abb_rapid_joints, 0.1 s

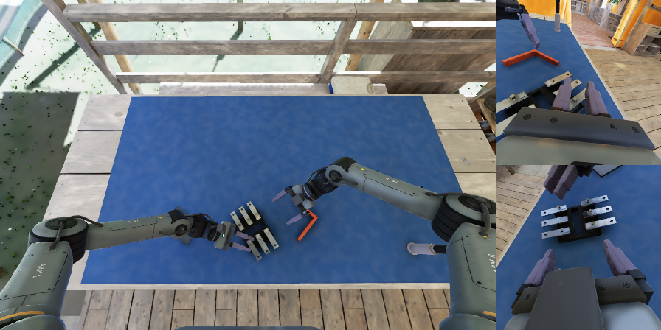R joints 56 43 -98 83 -50 28 6, 343 -141 108, -38 64 -67, 86 50 -1, 94. L joints 41 38 -108 90 -11 33 -158, 218 -3 101, -29 -91 -29, -95 30 2, 28. Torso joints 557. Base. Head 0 68. Camera 217 0 905, 37 0 -93, 0 -100 0
T_ROB_R: MoveAbsJ [56.0,43.0,-98.4,82.8,-50.3,27.9,5.6], vmax, fine, tool0;
T_ROB_R: g_MoveTo 93.9;
T_ROB_L: MoveAbsJ [41.3,38.3,-108.0,90.4,-11.2,33.0,-157.5], vmax, fine, tool0;
T_ROB_L: g_MoveTo 28.2;
Set_torso [557.1];
Set_base [0.0,0.0,0.0];
Set_head [0.0,68.0];

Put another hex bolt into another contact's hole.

T_ROB_R: MoveAbsJ [56.0,43.0,-98.4,82.9,-50.3,27.9,5.7], vmax, fine, tool0;
T_ROB_L: MoveAbsJ [42.9,42.7,-106.8,95.8,-14.5,29.3,-150.2], vmax, fine, tool0;
T_ROB_L: g_MoveTo 30.2;
